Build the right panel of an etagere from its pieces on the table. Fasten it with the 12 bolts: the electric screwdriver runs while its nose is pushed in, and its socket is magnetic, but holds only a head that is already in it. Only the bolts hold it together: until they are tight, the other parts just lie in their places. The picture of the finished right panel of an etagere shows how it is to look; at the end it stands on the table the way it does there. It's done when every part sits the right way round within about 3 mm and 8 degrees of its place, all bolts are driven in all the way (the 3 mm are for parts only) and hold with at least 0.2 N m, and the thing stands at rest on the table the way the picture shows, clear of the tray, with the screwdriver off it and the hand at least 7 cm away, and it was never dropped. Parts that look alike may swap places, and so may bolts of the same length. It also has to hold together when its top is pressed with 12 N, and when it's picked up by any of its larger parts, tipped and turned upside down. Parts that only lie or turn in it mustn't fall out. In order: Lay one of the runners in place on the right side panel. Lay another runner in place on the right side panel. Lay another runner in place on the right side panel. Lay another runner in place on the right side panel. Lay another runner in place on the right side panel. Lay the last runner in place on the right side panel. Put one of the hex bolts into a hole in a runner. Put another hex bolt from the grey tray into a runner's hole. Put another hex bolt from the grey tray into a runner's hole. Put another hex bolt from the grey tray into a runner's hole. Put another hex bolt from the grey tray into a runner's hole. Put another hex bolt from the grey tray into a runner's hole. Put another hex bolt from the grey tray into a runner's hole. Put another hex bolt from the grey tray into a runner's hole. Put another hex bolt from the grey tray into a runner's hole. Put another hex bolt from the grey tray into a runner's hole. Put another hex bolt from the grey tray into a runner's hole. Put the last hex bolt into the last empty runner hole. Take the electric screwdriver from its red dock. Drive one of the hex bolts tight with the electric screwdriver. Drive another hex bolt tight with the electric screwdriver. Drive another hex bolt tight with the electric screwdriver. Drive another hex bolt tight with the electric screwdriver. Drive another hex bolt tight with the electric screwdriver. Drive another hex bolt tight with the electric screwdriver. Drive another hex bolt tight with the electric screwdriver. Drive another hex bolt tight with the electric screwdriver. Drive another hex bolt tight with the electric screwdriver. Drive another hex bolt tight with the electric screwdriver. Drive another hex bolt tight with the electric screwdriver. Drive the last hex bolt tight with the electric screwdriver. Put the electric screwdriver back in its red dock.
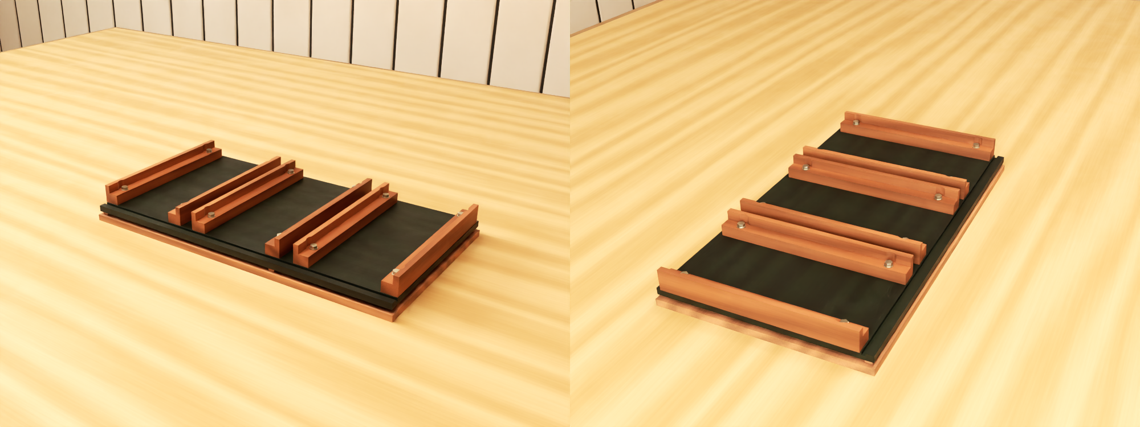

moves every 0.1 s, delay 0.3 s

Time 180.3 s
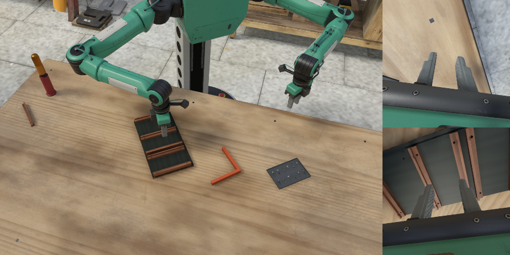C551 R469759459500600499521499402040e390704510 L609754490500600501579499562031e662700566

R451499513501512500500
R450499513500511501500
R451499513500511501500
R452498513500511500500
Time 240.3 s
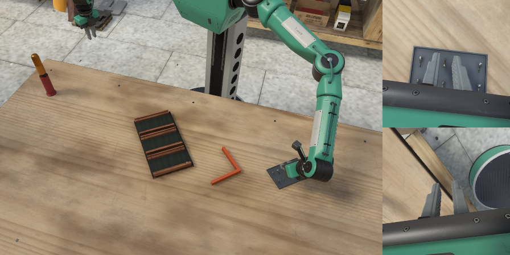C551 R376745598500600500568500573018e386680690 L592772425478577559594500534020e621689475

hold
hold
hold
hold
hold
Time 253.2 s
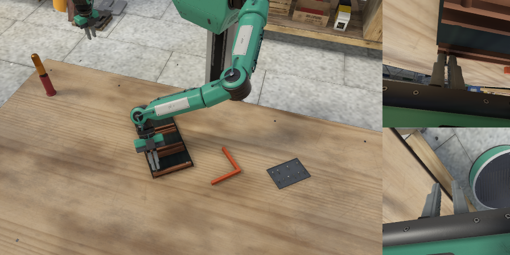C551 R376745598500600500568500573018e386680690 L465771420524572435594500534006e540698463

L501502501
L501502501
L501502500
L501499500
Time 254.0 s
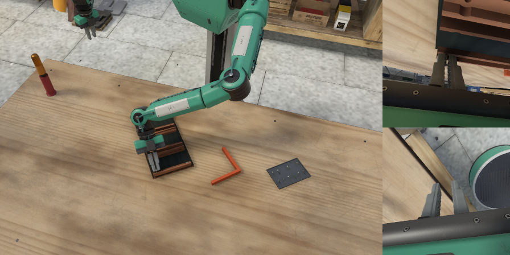C551 R376745598500600500568500573018e386680690 L465773420524572435594500534006e539699464

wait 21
L501499501
L501498501
L501497501
hold
L501500501
L501501500
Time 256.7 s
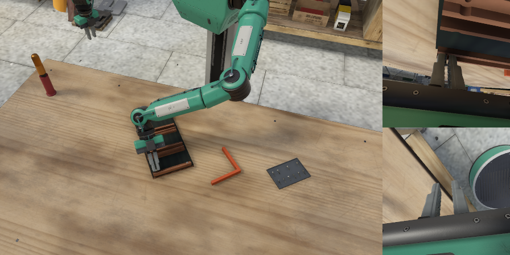C551 R376745598500600500568500573018e386680690 L465773420523572435594500534006e539699464

L501502500
hold
L502502501
L502502500
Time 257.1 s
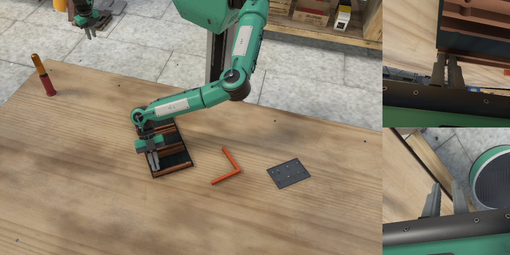C551 R376745598500600500568500573018e386680690 L465773420524572435594500534006e539699464

L501503500
L501503500
L501503501
hold
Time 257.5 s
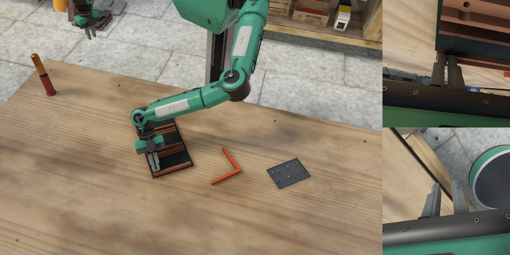C551 R376745598500600500568500573018e386680690 L466774420524572435594500534006e539700464

hold
hold
hold
hold
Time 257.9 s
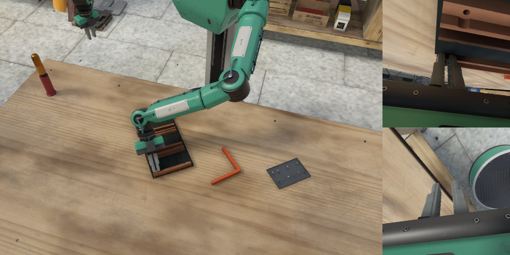C551 R376745598500600500568500573018e386680690 L465775420524572435594500534006e539701464

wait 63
L501499500501500500507
hold
L501499500500500500500
hold
L502498500
L502495500
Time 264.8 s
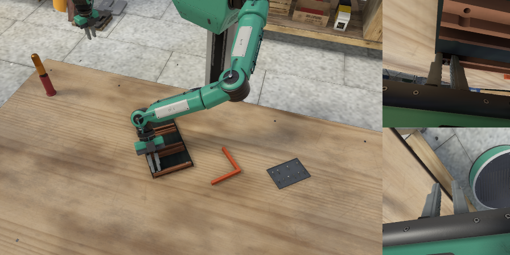C551 R376745598500600500568500573018e386680690 L465775420524573436594500534013e539700464

L503490500
L508483501502503498500
L516479501504506494503
L529479500508511490500
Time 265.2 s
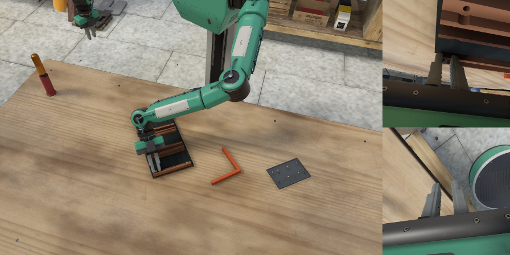C551 R376745598500600500568500573018e386680690 L466775420524573435594500534013e539700464

L539484500511516487503e535479489
L547489500513519485500
L549493501513520484500
L552495500512521484500
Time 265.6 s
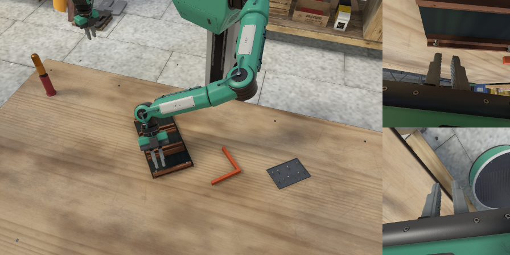C551 R376745598500600500568500573018e386680690 L472767420524575438596490525016e547695461

L552496500512521484500e543483498
L552498500511521485500
L552499500510521485504
L554500499509521485500
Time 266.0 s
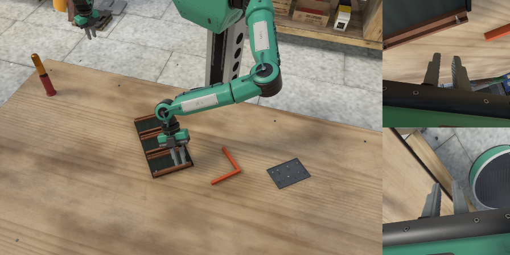C551 R376745598500600500568500573018e386679690 L492763420524580445594466491019e567687457

L553499498509521485500
L555499497508522484497e540487509
L554499498508523484500
L554499498507523484500
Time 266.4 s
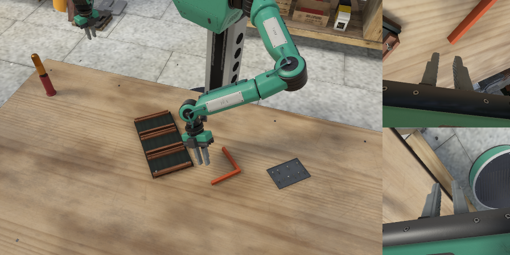C551 R376745598500600500568500573018e386679690 L515763420525582449575450457023e586681459

L554499498507523483500
L551499499506523483500
L548499500506523483500e531493517
L545500499505522482500
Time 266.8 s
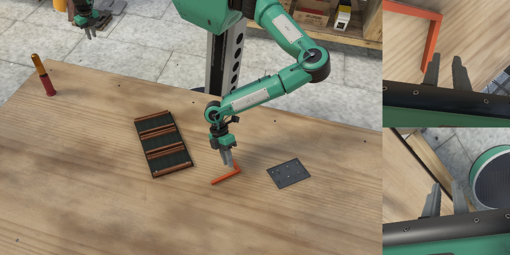C551 R376745598500600500568500573018e386681690 L538763418527582449542443430020e605676464

L542500497505523482500
L540501497505523482500
L538500497505522482500
L536502497505522481500
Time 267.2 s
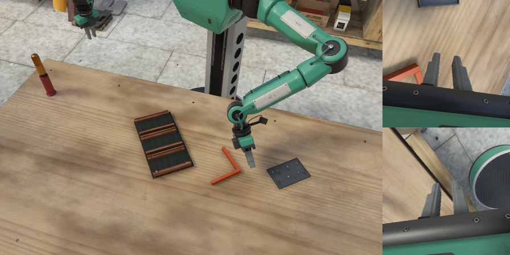C551 R376745598500600500568500573018e386680690 L559763418530579447500444417020e620673472

L531504496504522481500
L527505496504522481500
L522505497504522481500
L520505497504522480500
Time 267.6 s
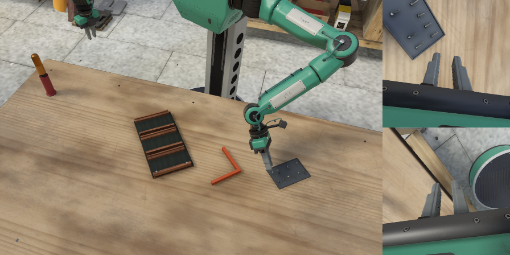C551 R376745598500600500568500573018e386680690 L574763416532575443463454419020e631674480

L518506497504521481500
L516507497504518482500
L513509498503514485500
L509511499501509491500
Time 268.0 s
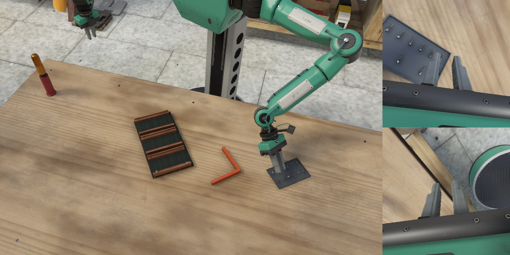C551 R376745598500600500568500573018e386680690 L586766414533569435424478438020e635674484

L505510500500505496500e499505499
hold
L501500502
L500498501500500500500
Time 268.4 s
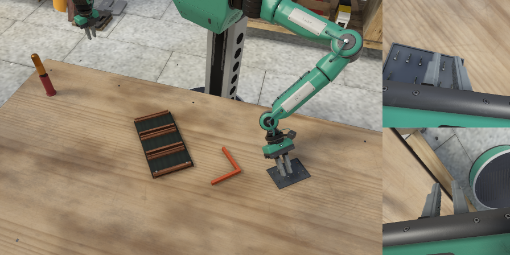C551 R376745598500600500568500573018e386680690 L592770413533565431410499456020e636675485

hold
hold
hold
hold
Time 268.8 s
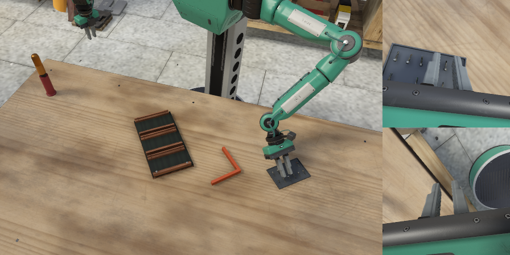C551 R376745598500600500568500573018e386681690 L592772413533564431409500458020e636676485

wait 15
L500499501500500500496
L500503501
L499508501
L498512500500501500500
L498514499
L499512500500501500500
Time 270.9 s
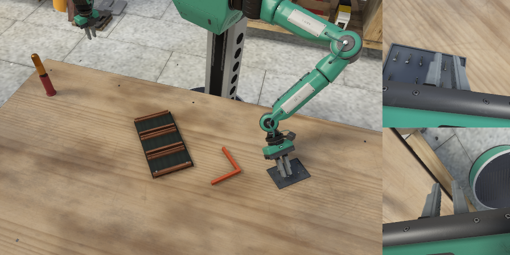C551 R376745598500600500568500573018e386681690 L592772413533564431409500458016e636676484

L500508501500501500503e496505497
L501504501500500500500
L501501501500500500495
hold
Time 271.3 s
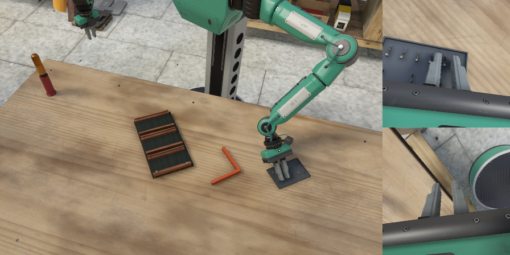C551 R376745598500600500568500573018e386681690 L591778412532564430409500459016e632677481

L501501500500500500496
L501501500500500500497
L501501500501500500497
hold
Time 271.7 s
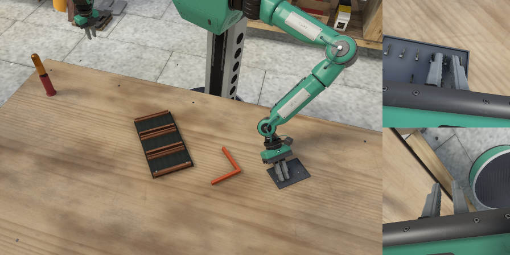C551 R376745598500600500568500573018e386681690 L591779412532564430409500459013e632678481

L500501501500500500497
hold
hold
L501501501
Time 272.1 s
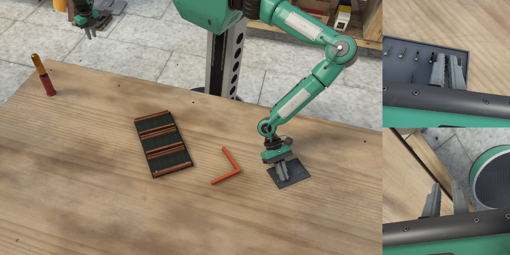C551 R376745598500600500568500573018e386681690 L591779412532564430409501459007e632678481

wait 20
L501498501
L501493501
L496486502503500501500
L488482505505500502500
